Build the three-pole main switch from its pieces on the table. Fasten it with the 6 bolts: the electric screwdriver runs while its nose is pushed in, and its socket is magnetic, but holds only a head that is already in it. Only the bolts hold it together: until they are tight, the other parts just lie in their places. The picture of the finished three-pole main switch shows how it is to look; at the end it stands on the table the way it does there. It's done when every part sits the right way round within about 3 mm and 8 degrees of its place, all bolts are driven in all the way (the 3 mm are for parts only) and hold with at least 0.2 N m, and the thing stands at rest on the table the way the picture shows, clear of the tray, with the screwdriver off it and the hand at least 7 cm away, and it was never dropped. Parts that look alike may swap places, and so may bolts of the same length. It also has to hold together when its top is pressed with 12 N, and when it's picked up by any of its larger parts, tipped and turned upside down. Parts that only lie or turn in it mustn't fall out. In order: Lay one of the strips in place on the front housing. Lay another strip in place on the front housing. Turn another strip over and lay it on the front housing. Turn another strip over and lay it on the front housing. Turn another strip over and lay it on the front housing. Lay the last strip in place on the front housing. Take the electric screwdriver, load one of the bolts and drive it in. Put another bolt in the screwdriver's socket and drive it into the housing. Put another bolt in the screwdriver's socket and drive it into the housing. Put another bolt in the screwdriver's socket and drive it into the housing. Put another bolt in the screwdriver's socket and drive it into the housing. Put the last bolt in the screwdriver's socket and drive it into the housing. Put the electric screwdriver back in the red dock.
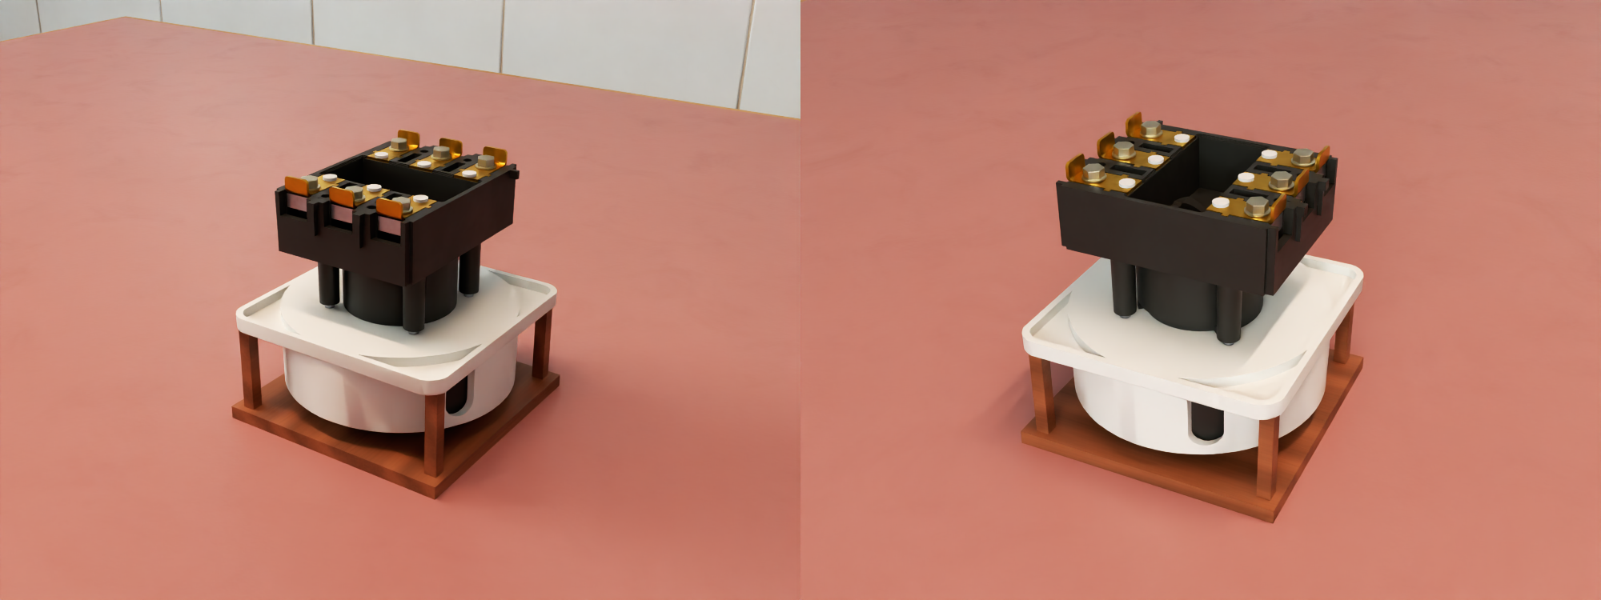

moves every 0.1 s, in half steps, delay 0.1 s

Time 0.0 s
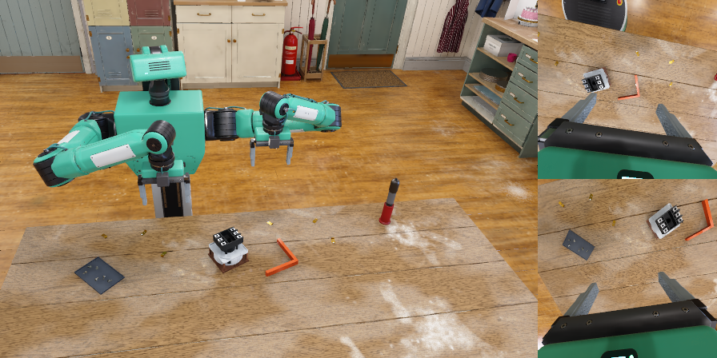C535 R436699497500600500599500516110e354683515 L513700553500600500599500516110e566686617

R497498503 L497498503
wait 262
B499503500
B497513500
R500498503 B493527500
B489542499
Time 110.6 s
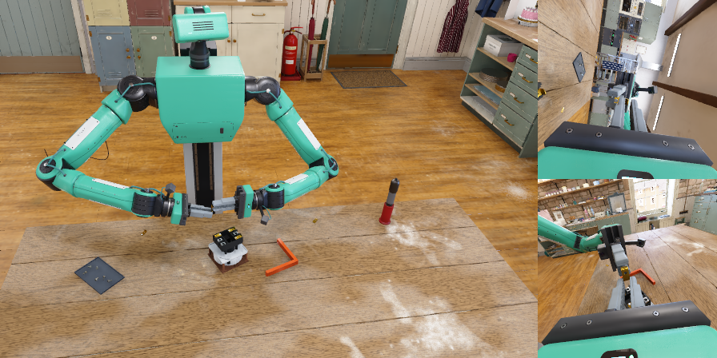C535 R466734528595526515515500401010e328720558 L466727528406494466506400499010e572747621

hold
hold
hold
hold
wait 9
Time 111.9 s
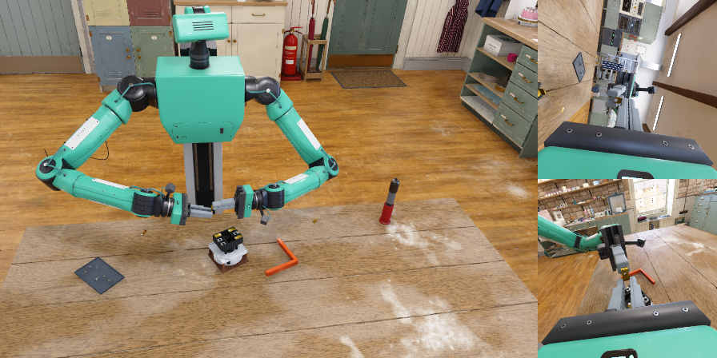C535 R465734528595526515515501401010e328720558 L466727528406494466506400499000e572747621

hold
hold
hold
R500498503500500500510
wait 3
R493496501
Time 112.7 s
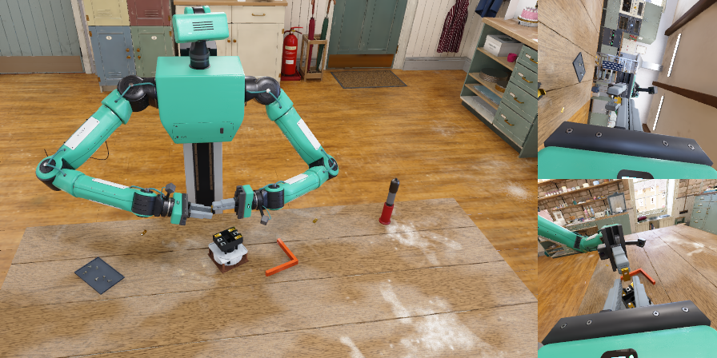C535 R466734528595526515515501401020e328720558 L466727528406494466506400499000e571747621

R480492500
R463488497497500500488 L504500504
R448484493494498503500 L513504507501500496500
R436484493484494510500 L514512506507500484500
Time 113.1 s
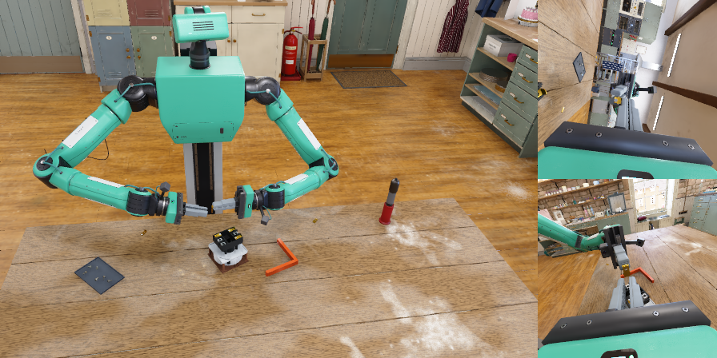C535 R460733527595527515515499401006e325719560 L467727528406495466506400499000e572747622

R429488495470490519500 L507524496518500467500
R428490496458484526500 L500538489525500452500e555402430
R426492498453480530500 L500546486531498440500e536402418
R426492498454476533500 L501550484535498433500
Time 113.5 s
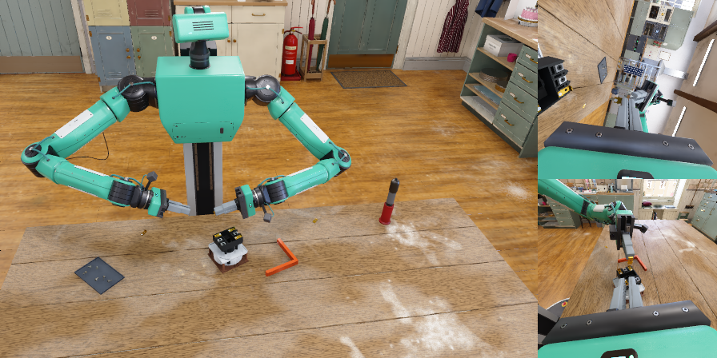C535 R445730526589544514525480405007e316710563 L468734527409524467480403485000e581734614

R424492498455472534500 L506550483536494432500
R422492496455470534500 L508550483536492429500
R421492498456468536500 L510548484535492428500
R418490498459464536500 L510542487532492431500
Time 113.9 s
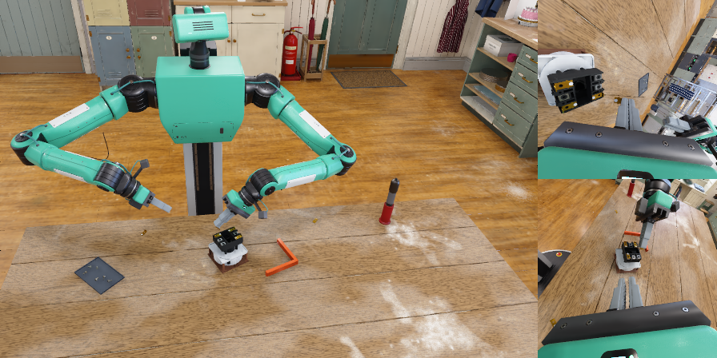C535 R429729525572568512550460424007e310700565 L469745523435572476438431461000e580718595

R418490498462460536500 L510540493529492436500
R418490500466458537500e487462504 L510534496527492445500
R418490500469456537500 L508526497521494453500
R415488498472456537500 L507522496517496460500
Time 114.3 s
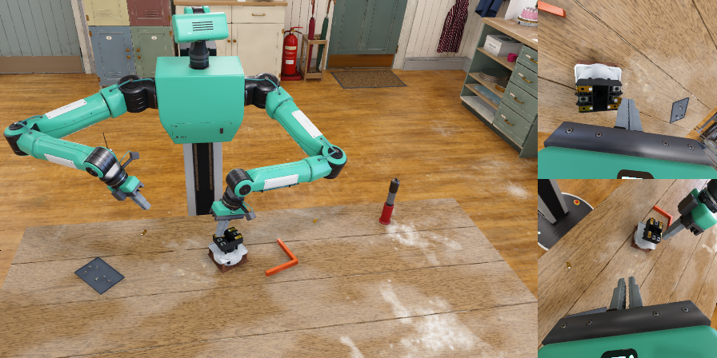C535 R411727524549587508579460454007e306691567 L472753521473596491420473447000e567708576

R415488498476454538500 L507520496514496466500
R419490496479454538500 L507518499511496472500
R428496496483456537500 L506514500508496477500
R436504499487460533500 L504510499506498483500
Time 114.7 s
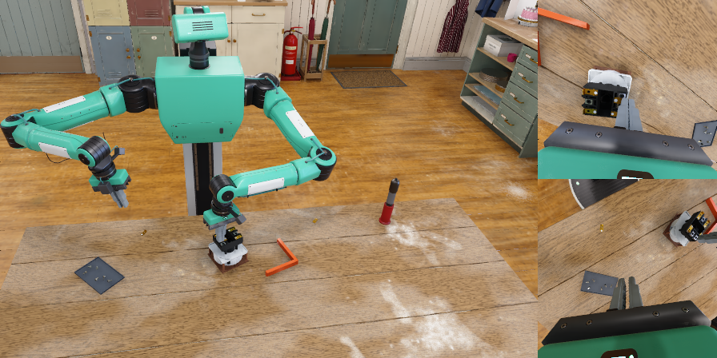C535 R393726523522597504597479489007e303686569 L473757520497600500418497443000e557704566

R446510497492466528500
R458514497494474523500
R473512499497482517500
R484510502499488510500
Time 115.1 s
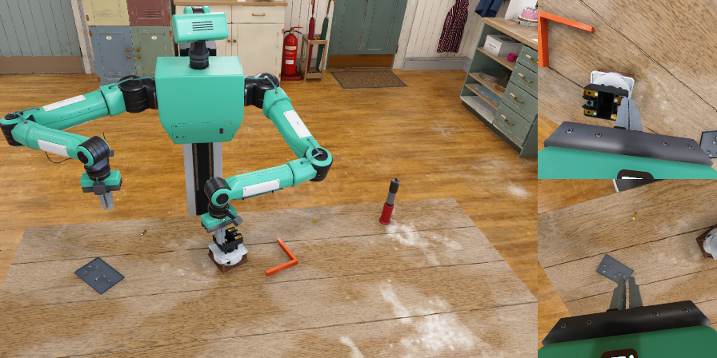C535 R382728522503600501599497513007e303685570 L473758519502600502418503443000e553703564

R493504501
hold
hold
hold
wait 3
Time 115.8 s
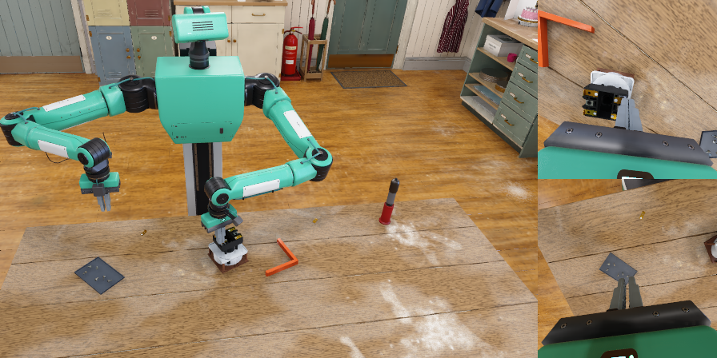C535 R381729522500600501599500516007e302685571 L473758519502600502418503443000e553704564

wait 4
L503504506
L503510506
L504512504
L504508504
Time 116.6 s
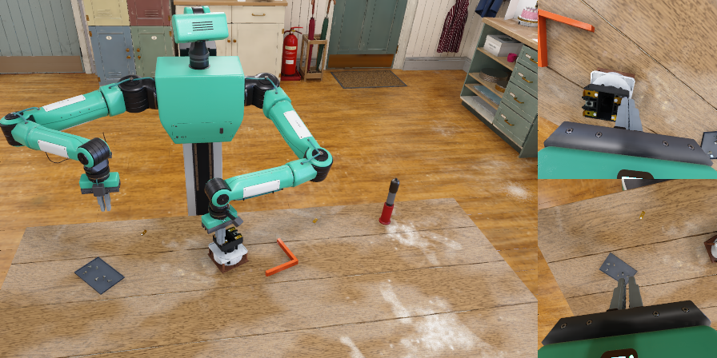C535 R381729522500600501599500516007e302685571 L473760520502600502418503443000e554704564

L503504506
L500502506
hold
L501502501
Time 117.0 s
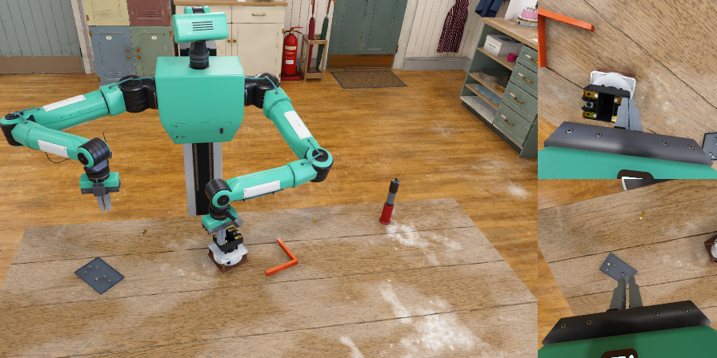C535 R381729522500600501599500516007e302685571 L474761520502600502418503443000e554705565

L504502499
L506502497
L504502499
L503500503
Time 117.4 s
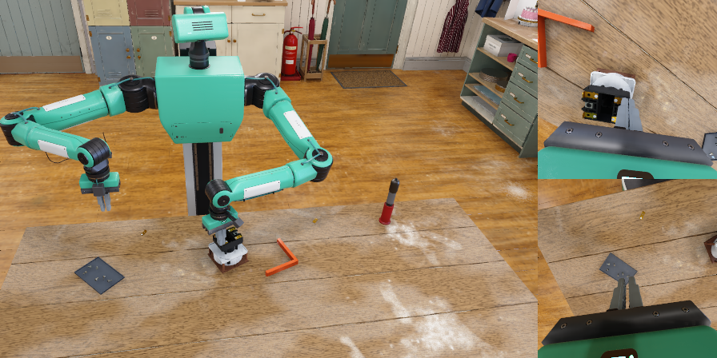C535 R381729522500600501599500516007e302685571 L474761520502600502418503443000e554705565

L501500507
L500500508
hold
L503502506
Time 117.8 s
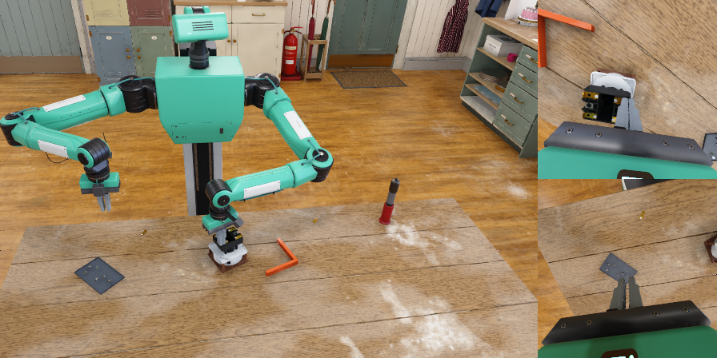C535 R381729522500600501599500516007e302685571 L474761520502600501418503443000e554705565

L501502504
hold
L499502501
hold
L497502500
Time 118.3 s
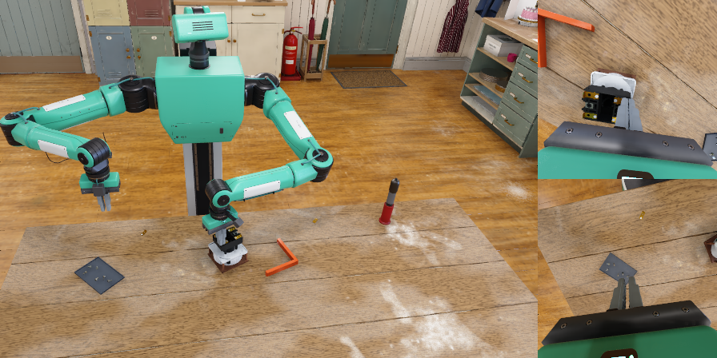C535 R381729522500600501599500516007e302685571 L474761520502600501418503443000e554705565

hold
L499502499
L501502499
L503500500
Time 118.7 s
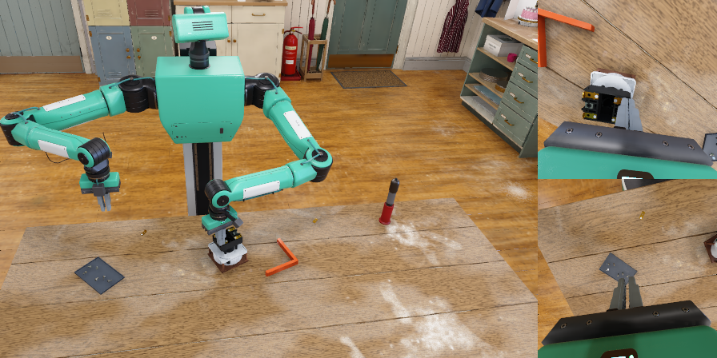C535 R381729522500600501599500516007e302685571 L473761520502600502418503443000e553705565

L506500503
L506502503
L504502504
L506502506
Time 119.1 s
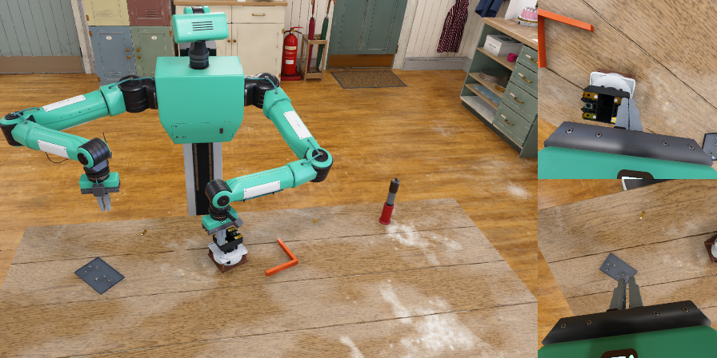C535 R381729522500600501599500516007e302685571 L474761520502600502418503443000e554705565

hold
hold
hold
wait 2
Le494528509
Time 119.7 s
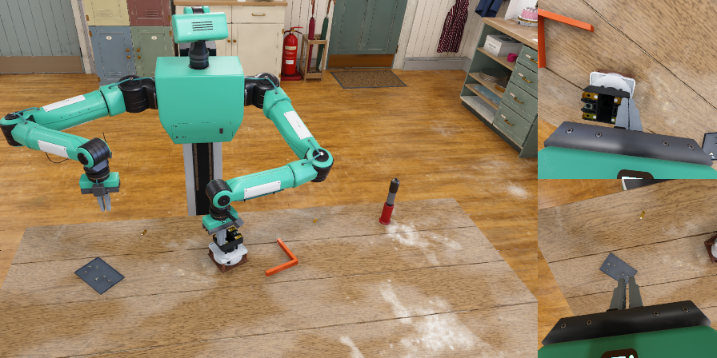C535 R381729522500600501599500516007e302685570 L474761520502600501418502443000e554705565

hold
hold
hold
hold
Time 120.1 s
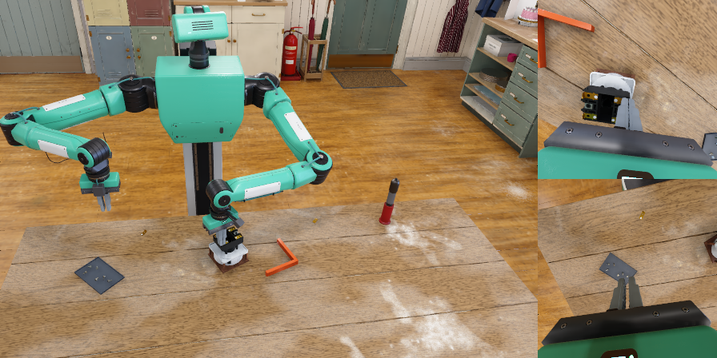C535 R381729522500600501599500516007e302684571 L474761520502600501418502443000e554708566

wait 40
L501500504
L497500503500500500514
L497498503500500500508
hold
hold
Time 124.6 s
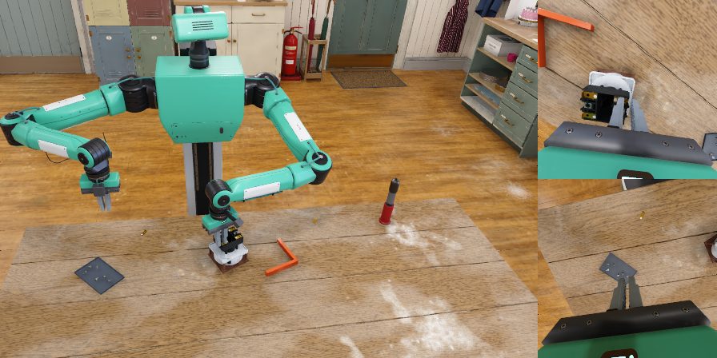C535 R381729522500600501599500516007e302684571 L474761520502600501418502443014e553708566

hold
L501488501
L503472503500500500514
L511450508500494500500
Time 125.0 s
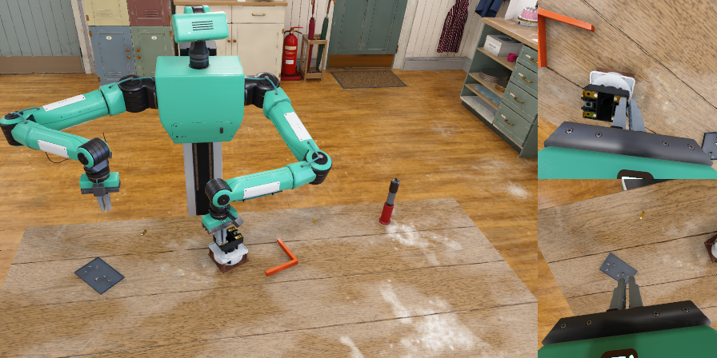C535 R381729522500600501599500516007e302684571 L474760520502600502418503443006e553708566

L526434517500486500500
R503498503 L547448532500472500500
L567480546500460500500
L577508553500454500500
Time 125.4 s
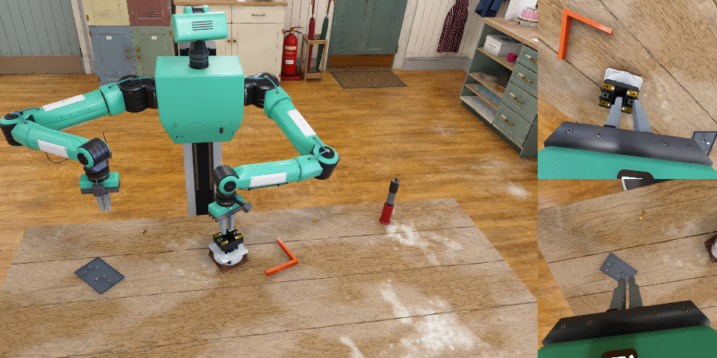C535 R381729522500600501599500516007e302684571 L480749525502600501427502431020e559704568

L577524556500452500500
L574530556500452500500
L574528556500454500500
L577528556500454500500
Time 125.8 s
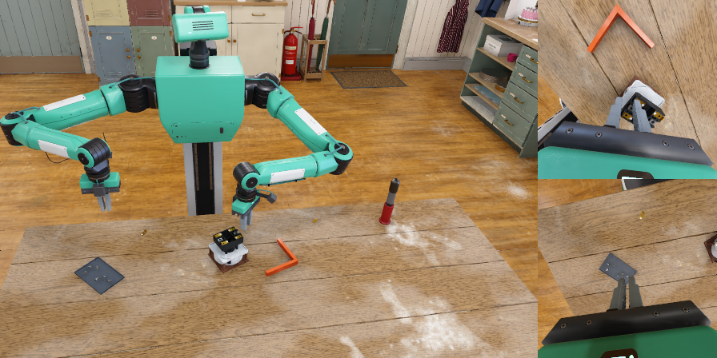C535 R381729522500600501599500516007e302684571 L496754536501600501455502411020e574707581

L578530555500454500500
L575532552500454500500
L572530552500452500500
L572530555500452500500
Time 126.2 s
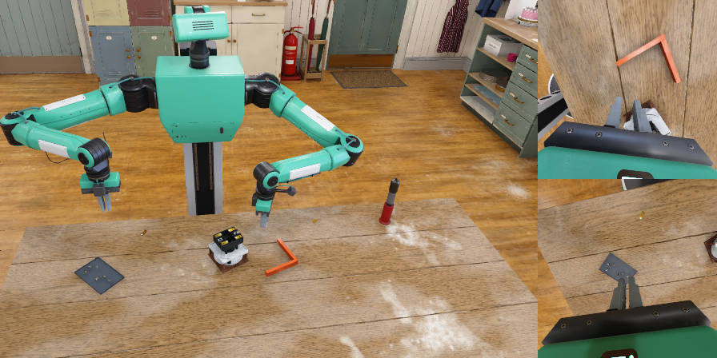C535 R381729522500600501599500516007e302684571 L512761547500600501488501401020e587709598

L575528558499454499500e549482585
L577528556500454500500
L578528555500454500500
L577530553500454500500
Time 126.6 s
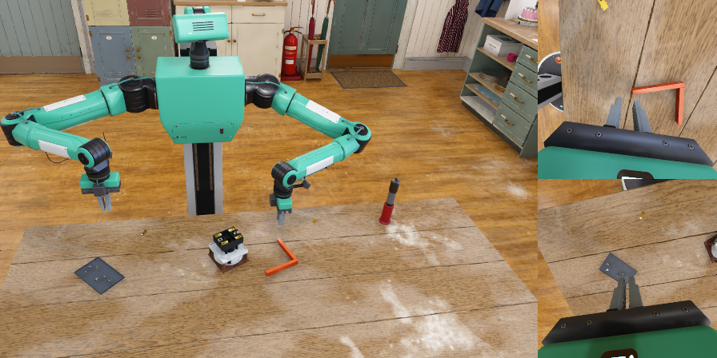C535 R381729522500600501599500516007e302685570 L528767558500600501523501403020e597706616

L575530552500454500500
L578530552500452500500
L577530553500454500500
L557522542500464500500
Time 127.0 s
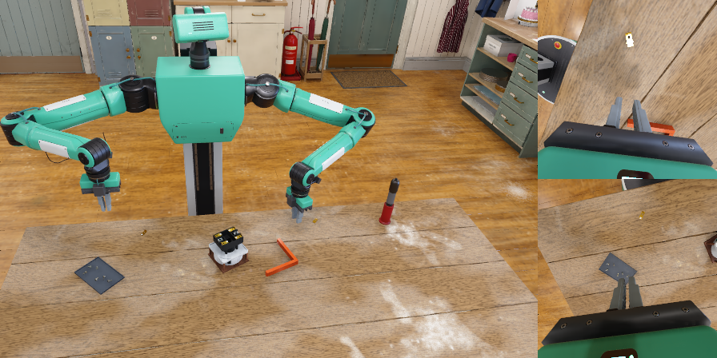C535 R381729522500600501599500516007e302685570 L545774569500600501555500416020e603699635

L534514528500478500500
L518510515500486500500e500502523
L517510514500488500500e497520528
Re501494499 L517510517500488500500e493534535
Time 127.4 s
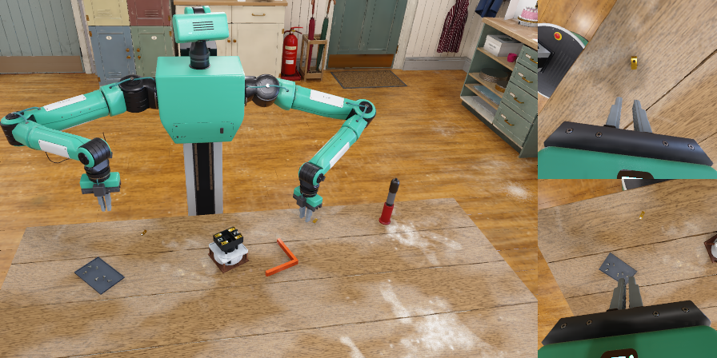C535 R381729522500600501599500516007e303685570 L552777574499600500568501426020e605695645

L518508518500488500500e489538540
L520510517500486500500e486544543
L521514518499484499500e483548545
L523516520499484499500e483546545
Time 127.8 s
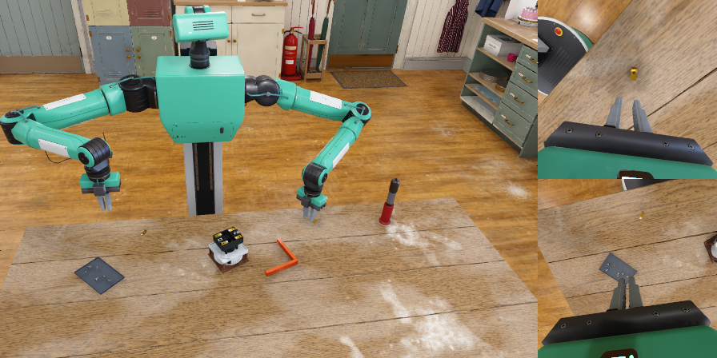C535 R381729522500600501599500516007e302684570 L556780578499600500575501433020e604701654

L523516520501486499500e483538540
L520516517501488499500e483532531
L514510511500492500500e489522520
hold
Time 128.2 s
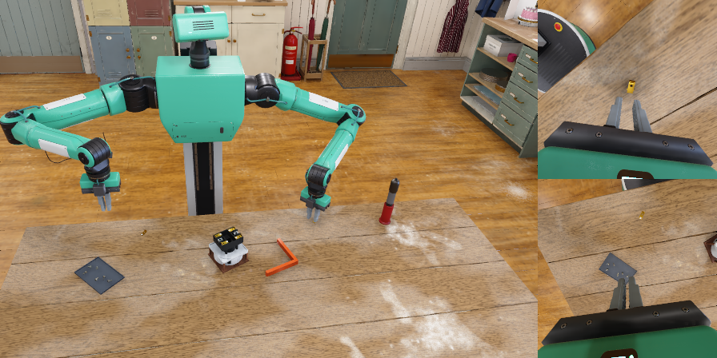C535 R381729522500600501599500516007e302683570 L560783581500600501581501441020e600709662

hold
hold
hold
hold
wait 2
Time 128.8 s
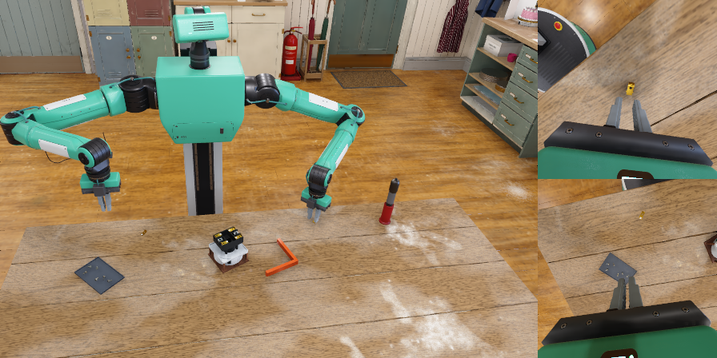C535 R381729522500600501599500516007e302684570 L561784581499600501581501442020e600710664

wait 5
L500500503
L500508503499500499500
L503514503499502499500
L503516503
L501516504501502499500
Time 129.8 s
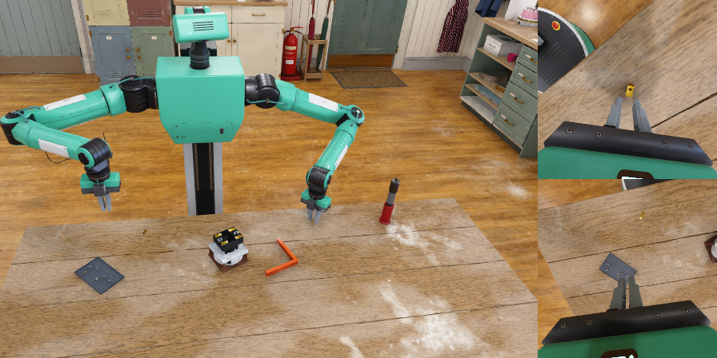C535 R381729522500600501599500516007e302684570 L561786582500600500581500441020e600711664

L500516503
L500512503
L500506503
L500502503
